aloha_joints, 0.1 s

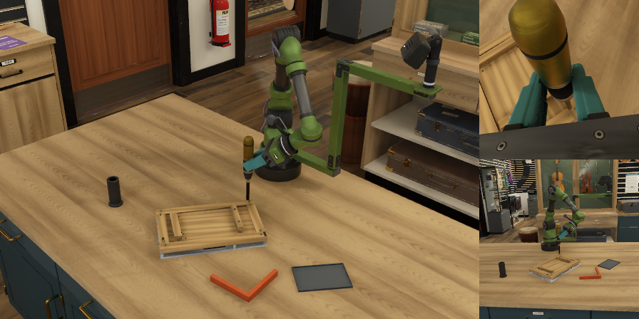R joints -42 12 16 125 -81 101 -67, 264 117 186, 41 -71 -57, -87 -50 0, 31. Camera 1329 1145 1051, -61 -61 -50, -71 70 0
[-0.737, 0.206, 0.286, 2.178, -1.407, 1.757, -1.177, 0.33]

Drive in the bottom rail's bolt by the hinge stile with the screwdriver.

[-0.740, 0.209, 0.287, 2.175, -1.409, 1.763, -1.176, 0.00]
